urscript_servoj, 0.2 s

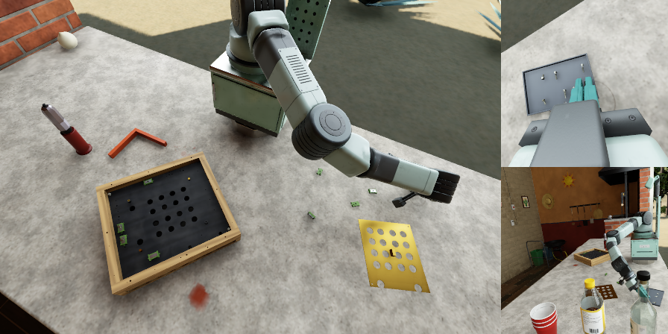R joints -45 106 82 62 -62 52 -66, 17 607 21, -61 26 -74, 39 92 0, 6. Camera 604 231 644, -51 -19 -84, -44 89 6
servoj([-0.7786, 1.8503, 1.4302, 1.0869, -1.0757, 0.9059, -1.1547])
rq_move(239)

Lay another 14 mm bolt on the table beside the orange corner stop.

servoj([-0.7731, 1.8354, 1.4286, 1.1033, -1.0719, 0.9073, -1.1408])
rq_move(254)
